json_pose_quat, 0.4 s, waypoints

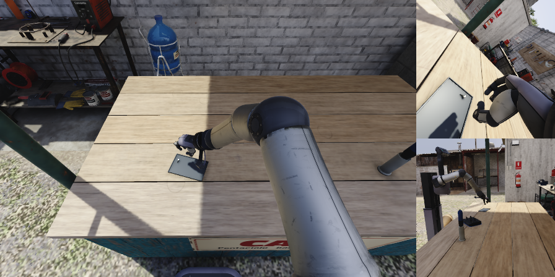R 553 95 73, 14 17 -98, 45 87 22, 9, tips 15 24 91, 14 55 91, 5 36 62, -8 34 55. Base. Head 0 50. Camera 129 -1 663, 64 0 -77, 0 -100 0
{"arm": {"position": [0.553, 0.095, 0.073], "rotation": [0.046, 0.239, 0.965, 0.102], "gripper": 0.009, "thumb": [0.015, 0.024, 0.091], "index": [0.014, 0.055, 0.091], "middle": [0.005, 0.036, 0.062], "ring": [-0.008, 0.034, 0.055]}, "base": [0.000, 0.000, 0.000], "head": [-0.001, 0.871]}

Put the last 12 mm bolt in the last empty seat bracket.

{"arm": {"position": [0.561, 0.128, 0.020], "rotation": [0.031, 0.250, 0.960, 0.119], "thumb": [0.015, 0.023, 0.090], "middle": [0.006, 0.037, 0.063], "ring": [-0.008, 0.033, 0.054]}}
